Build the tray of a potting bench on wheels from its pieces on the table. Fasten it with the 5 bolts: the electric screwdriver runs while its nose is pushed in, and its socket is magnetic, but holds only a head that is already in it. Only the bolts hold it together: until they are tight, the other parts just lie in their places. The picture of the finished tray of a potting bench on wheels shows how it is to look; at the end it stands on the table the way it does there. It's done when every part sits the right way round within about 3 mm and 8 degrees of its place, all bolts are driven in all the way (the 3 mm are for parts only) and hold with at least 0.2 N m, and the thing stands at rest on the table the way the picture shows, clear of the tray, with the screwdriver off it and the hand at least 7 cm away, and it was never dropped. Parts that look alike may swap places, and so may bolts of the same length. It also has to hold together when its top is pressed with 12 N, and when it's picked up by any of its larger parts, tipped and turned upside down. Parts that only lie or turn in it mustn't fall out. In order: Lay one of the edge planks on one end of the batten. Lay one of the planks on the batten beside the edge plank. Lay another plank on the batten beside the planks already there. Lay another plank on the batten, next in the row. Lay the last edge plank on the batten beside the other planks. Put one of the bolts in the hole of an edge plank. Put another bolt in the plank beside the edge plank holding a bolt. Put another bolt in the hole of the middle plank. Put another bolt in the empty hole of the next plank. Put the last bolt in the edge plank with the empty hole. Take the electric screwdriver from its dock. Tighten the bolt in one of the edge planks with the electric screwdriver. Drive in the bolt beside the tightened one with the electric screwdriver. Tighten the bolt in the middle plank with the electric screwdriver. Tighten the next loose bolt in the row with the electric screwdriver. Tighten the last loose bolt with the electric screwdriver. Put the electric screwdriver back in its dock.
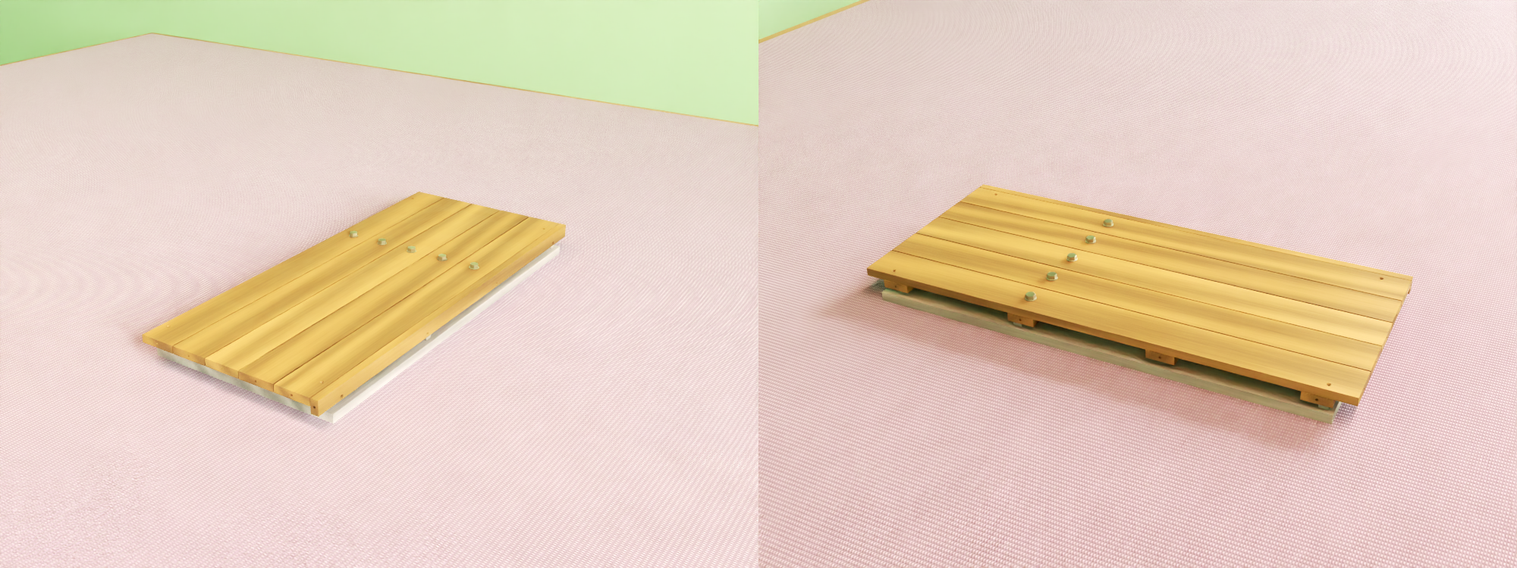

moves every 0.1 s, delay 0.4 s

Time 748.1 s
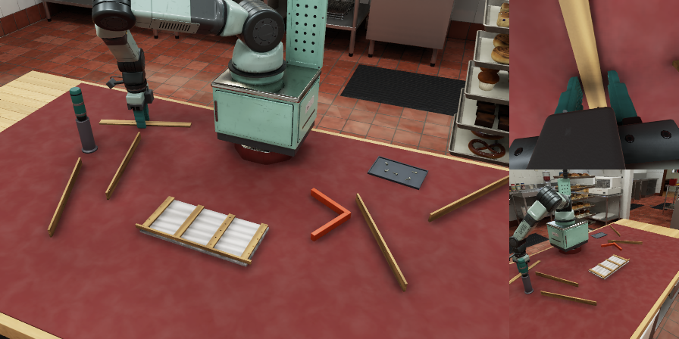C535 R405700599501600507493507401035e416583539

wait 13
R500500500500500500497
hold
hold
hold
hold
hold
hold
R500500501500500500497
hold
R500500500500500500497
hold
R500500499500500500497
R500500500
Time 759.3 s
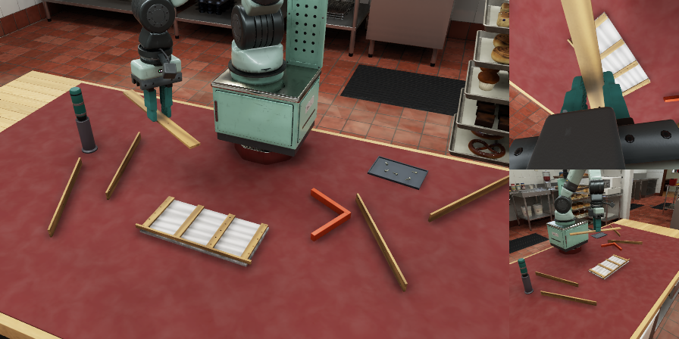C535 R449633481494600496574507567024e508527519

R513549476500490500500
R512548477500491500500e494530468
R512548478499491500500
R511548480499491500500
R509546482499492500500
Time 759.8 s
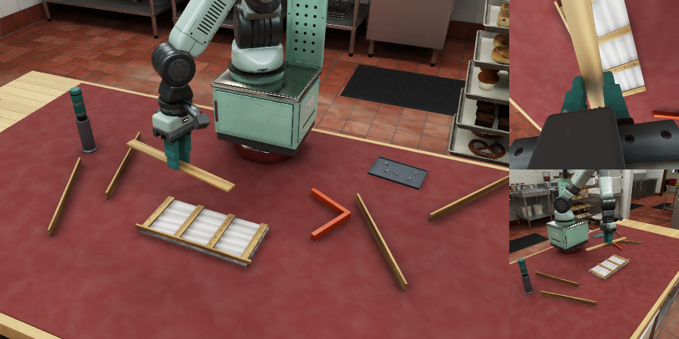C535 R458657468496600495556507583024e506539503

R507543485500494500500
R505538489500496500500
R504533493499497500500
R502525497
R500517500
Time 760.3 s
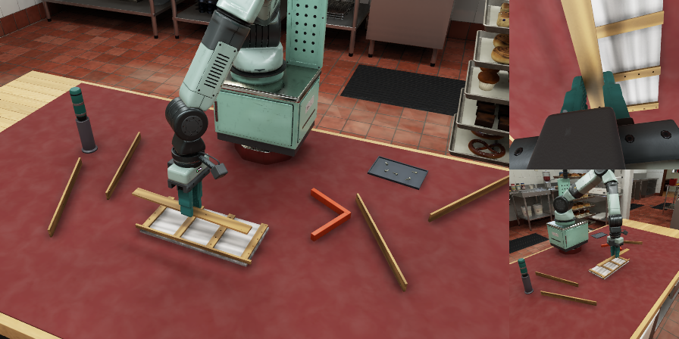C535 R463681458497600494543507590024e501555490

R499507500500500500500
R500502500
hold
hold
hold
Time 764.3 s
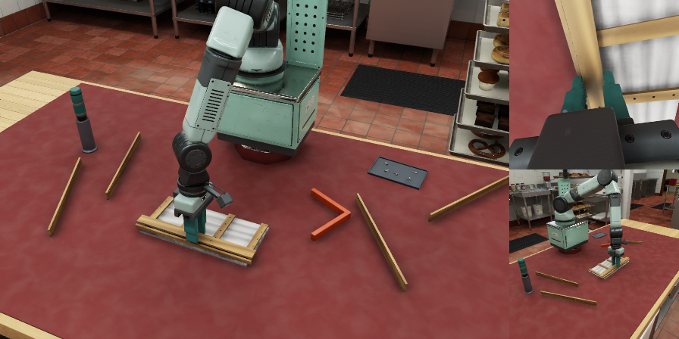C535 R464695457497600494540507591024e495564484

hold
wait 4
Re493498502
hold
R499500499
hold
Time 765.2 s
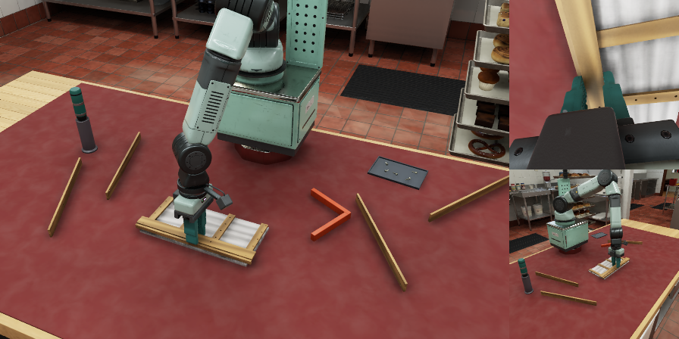C535 R464696457497600494540507591024e495565484

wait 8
R500500500500500500507
hold
hold
hold
hold
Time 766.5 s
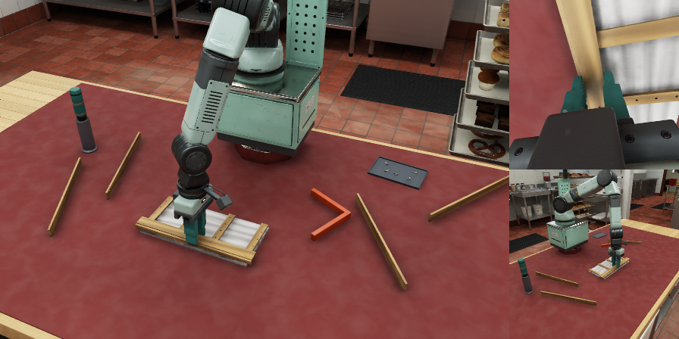C535 R464696457497600494540507591024e493564484

hold
hold
hold
hold
Re496499501
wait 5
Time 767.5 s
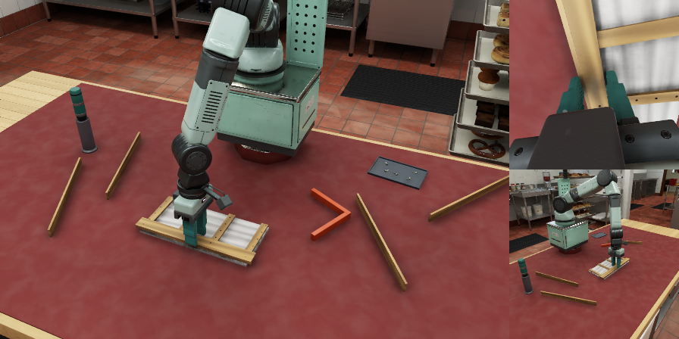C535 R464696457497600494540507591031e492564485

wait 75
R500499500
R502491500
R505480500500501500487
R518473500500505500500
R533473501501509500500
R546478501501512499500
R551484501501513499500
R554489501501514499500
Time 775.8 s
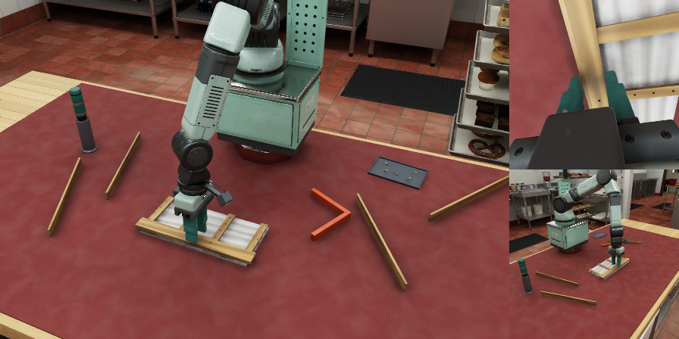C535 R465690457497600493541507591023e497559487

R557492500501515499500
R557496500501515499500
R557499500501515499500
R556501500501515499500
R557501500501514499500
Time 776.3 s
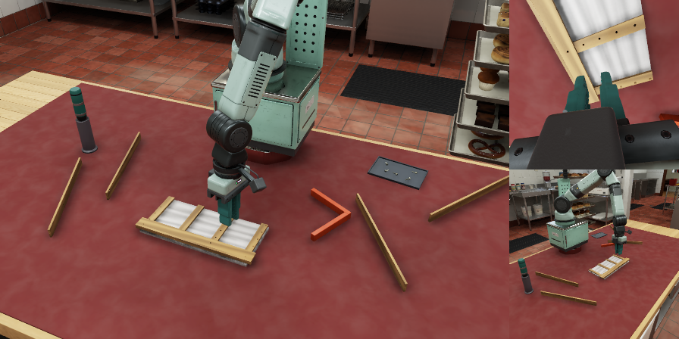C535 R493681457497600496563505578018e523554494

R557500500501514499500
R556499500501515499500
R558500500501515499500
R558501500500515499500
R557502500500515499500
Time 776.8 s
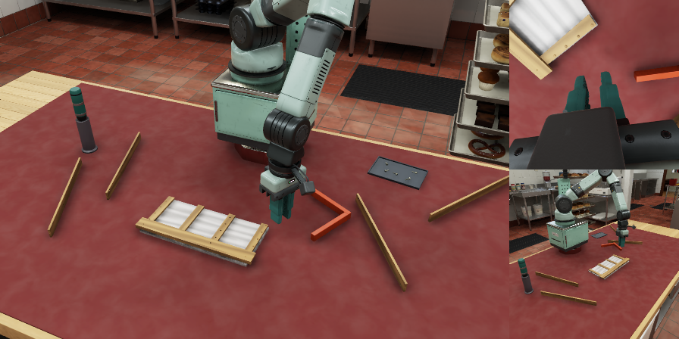C535 R519680457497600498579503561018e546557503

R556501500500515499500e531517521
R554502500500514499500
R554504499500514499500
R546510499500512498500
R534518500500509499500
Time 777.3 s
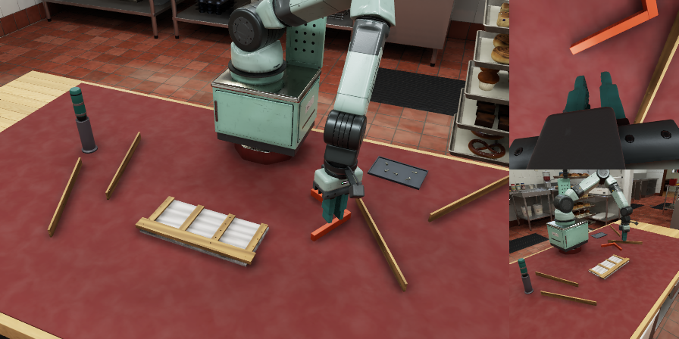C535 R549681457498600500593502537018e564564514

R521521500500506499500
R509519499
R502511499
R500505500
hold
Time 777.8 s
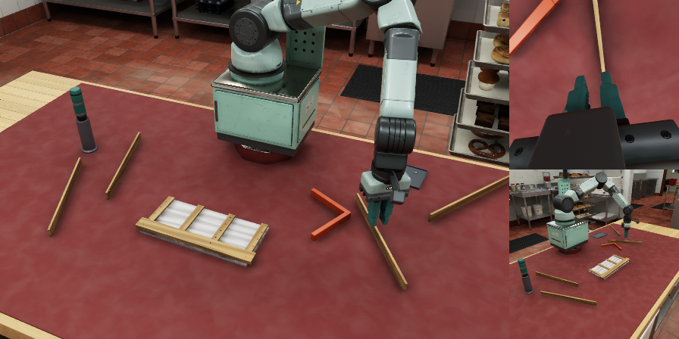C535 R573687457500600501599500517018e573575519

hold
hold
hold
hold
hold
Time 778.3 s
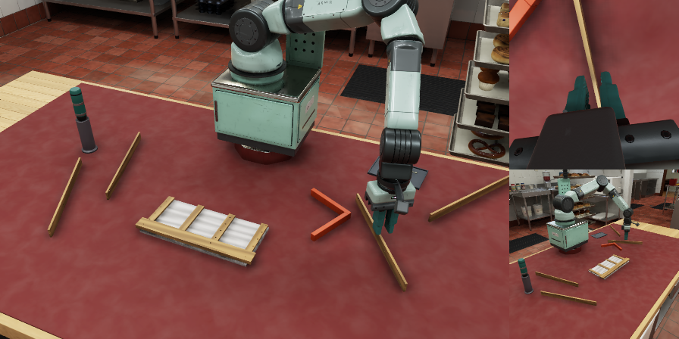C535 R573690457500600500599500516018e573577518

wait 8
R500501500
R499505500
R498508500
R498510500
R500510500
R500510500
R500508500
R500506500
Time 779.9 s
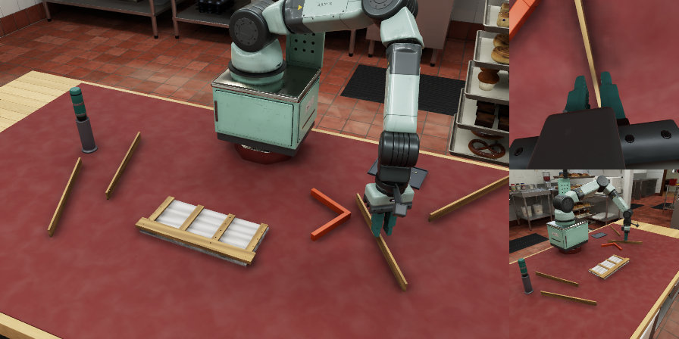C535 R572693457500600500599500516018e573579517

R501504500
hold
hold
hold
hold
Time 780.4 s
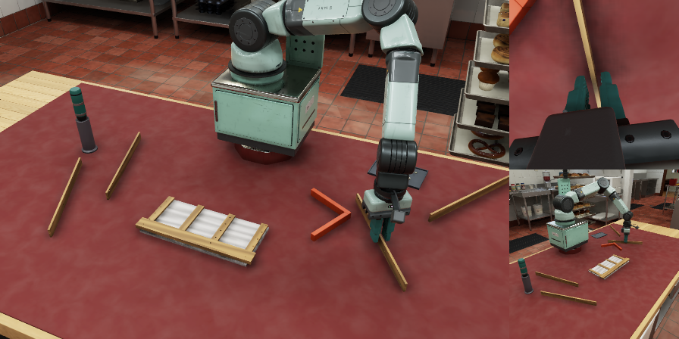C535 R573697457500600500599500517018e573581516

hold
hold
R500500500500500500497
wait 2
R500500500500500500497
hold
R500500500500500500497
hold
R500500500500500500497
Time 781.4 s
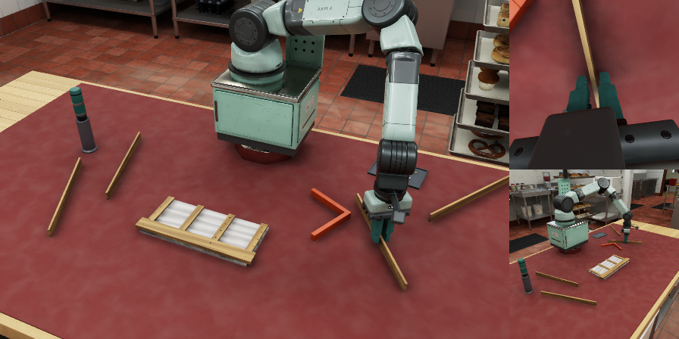C535 R573697457500600500599500516013e573581516

hold
R500500500500500500497
hold
hold
R500500500500500500506
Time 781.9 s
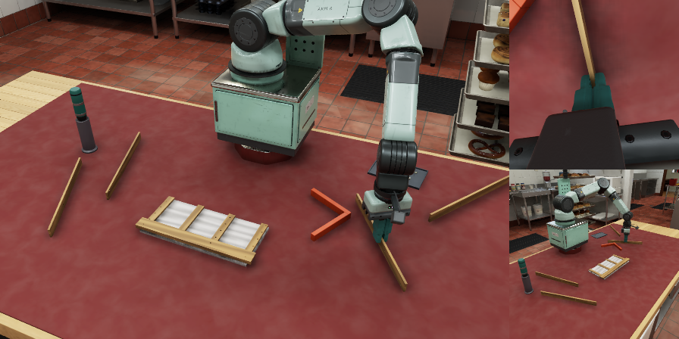C535 R573697457500600500599500516005e573581516

hold
hold
hold
hold
hold
hold
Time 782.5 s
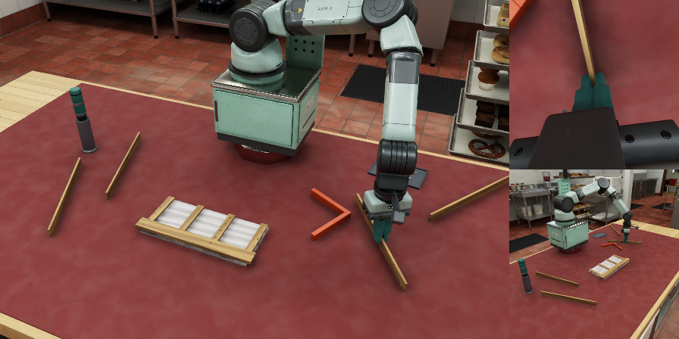C535 R573697457500600500599500516004e573581516

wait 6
R502498500
R508495501
R512494501
R512499502
R508504501
R504504500
R501502500
hold
hold
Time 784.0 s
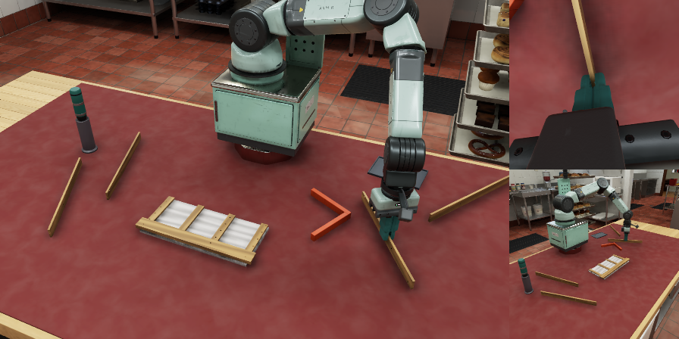C535 R577696458500600500599500516004e575582518

hold
R500500500
hold
hold
R500500500500500500514
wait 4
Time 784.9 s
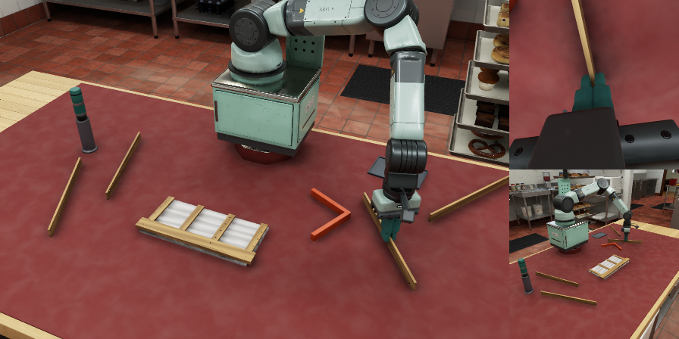C535 R577697458500600500599500516017e575583518

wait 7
R500499500500500502500
R499498500499500506500
R498498500499500508500
R497498500499500505500
R495499499e502503503
R495501499
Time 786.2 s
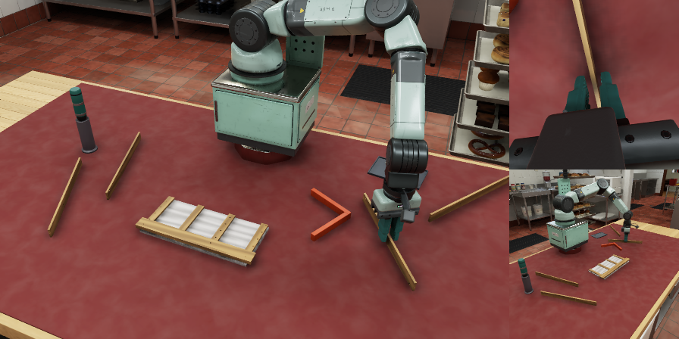C535 R577696458495600499598505516018e576584519

R495502499
R496503499
R497504499500500500505
R498505500
R500504500500500500511
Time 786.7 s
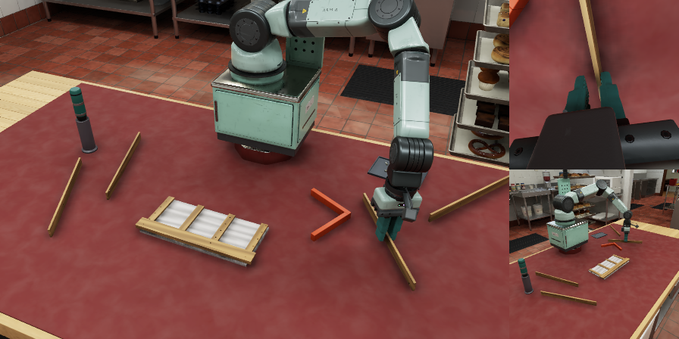C535 R575696457492600499598508516018e578585521

R501504500
R501504500500500500505
R500504500
R499503500
R499503500
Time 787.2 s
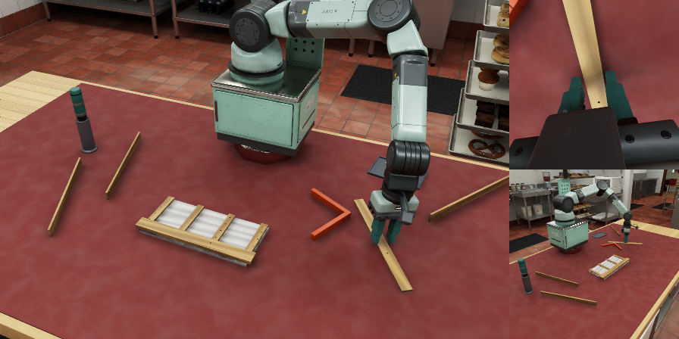C535 R574698457492600499598508516034e578587520

R499503500
R500503500
R500503500
R500500500
hold
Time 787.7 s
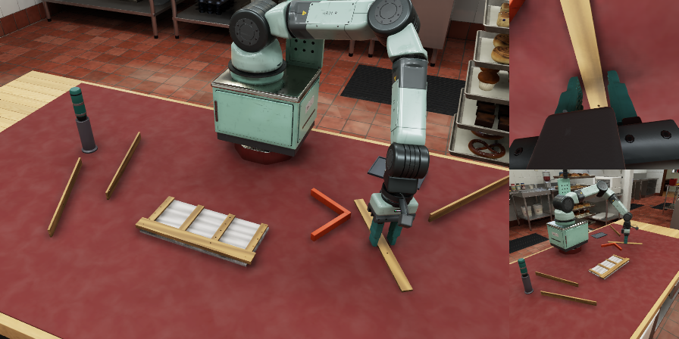C535 R574700457492600499598508516034e577588520

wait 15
R500500500500500500497
hold
hold
R500500500500500500497
hold
R500500501500500500497
hold
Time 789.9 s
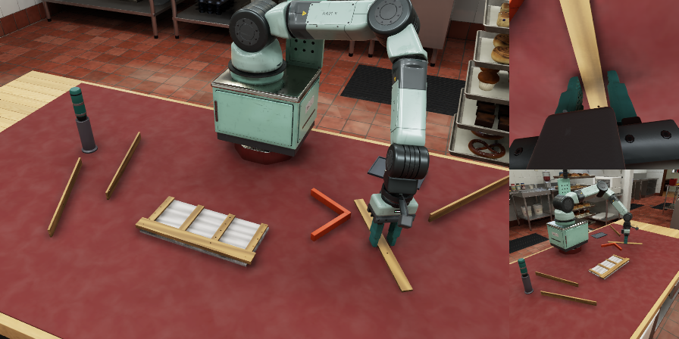C535 R574700457492600499598508516031e577588519

R500500500500500500497
hold
R500500500500500500497
R500500500500500500497
R500500500500500500497
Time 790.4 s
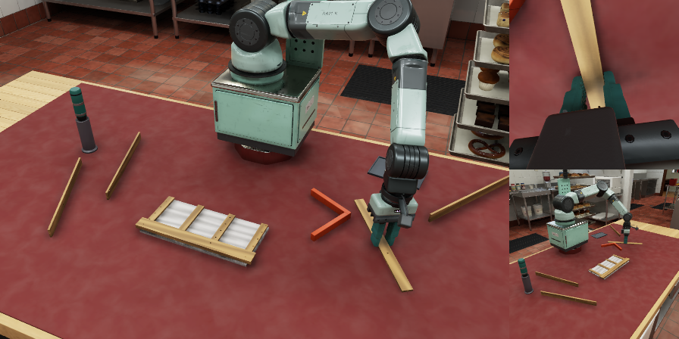C535 R574700457492600499598508516024e578588520

R500500500500500500497
R500500500500500500497
hold
R500500500500500500497
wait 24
R500493500
R500483500
R495473501500499500500
R486468503500497500500
R472470506500495500500
R458476510500492500500
R450482510500490500500
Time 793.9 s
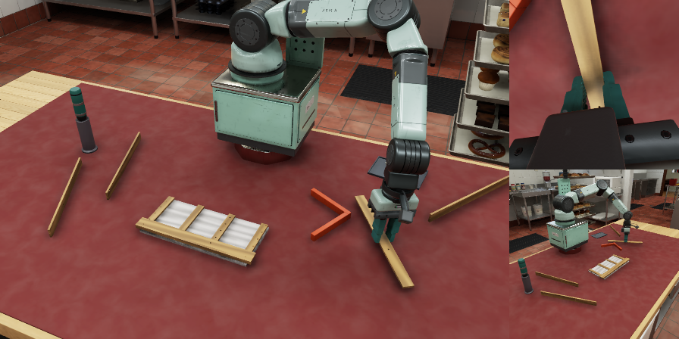C535 R573694457492600499598508517024e577583521

R446484507500489500500
R446488502501488500500
R447491498501487501500e472481481
R446494493500486501500
R446497488500485500500
